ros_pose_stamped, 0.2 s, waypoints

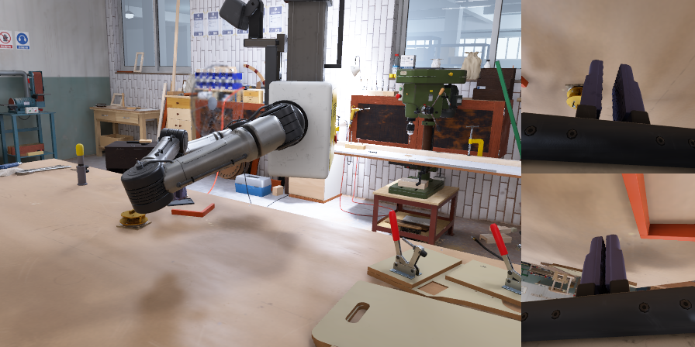R 485 -173 82, -38 38 -84, -23 -92 -31, 2. L 388 131 177, 7 -9 -99, 44 90 -5, 14. Base. Camera -160 1422 557, 20 -95 -22, -98 -21 1
right_pose: {position: {x: 0.4855, y: -0.1733, z: 0.0825}, orientation: {x: -0.956, y: 0.081, z: 0.214, w: 0.182}}
right_gripper: {position: 0.0020}
left_pose: {position: {x: 0.3882, y: 0.1308, z: 0.1765}, orientation: {x: 0.224, y: 0.973, z: -0.038, w: 0.045}}
left_gripper: {position: 0.0144}
base: {forward: 0.0000, left: 0.0000, turn_left: 0.000}

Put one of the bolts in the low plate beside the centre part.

right_pose: {position: {x: 0.4660, y: -0.1410, z: 0.0848}, orientation: {x: -0.932, y: 0.122, z: 0.270, w: 0.208}}
right_gripper: {position: 0.0034}
left_pose: {position: {x: 0.3693, y: 0.0939, z: 0.1600}, orientation: {x: 0.295, y: 0.953, z: -0.036, w: 0.061}}
base: {forward: 0.0000, left: 0.0001, turn_left: 0.000}
